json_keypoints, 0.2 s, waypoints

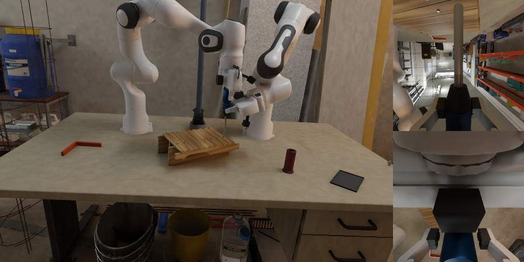R 440 107 309, 0 0 -100, 98 18 0, 50. L 440 105 252, 16 -93 -34, 99 17 0, 30. Camera 1473 -35 515, -94 2 -33, 0 100 5
{"right": {"points": [439.6, 106.7, 428.6, 404.9, 100.5, 308.7, 474.3, 112.9, 308.6]}, "left": {"points": [420.6, 216.3, 292.6, 464.6, 109.4, 251.9, 415.1, 100.8, 251.9]}}

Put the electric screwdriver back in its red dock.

{"right": {"points": [439.7, 106.6, 428.7, 400.1, 99.6, 308.7, 479.1, 113.7, 308.6]}, "left": {"points": [420.6, 216.6, 293.3, 450.0, 107.1, 252.7, 429.8, 103.6, 252.7]}}
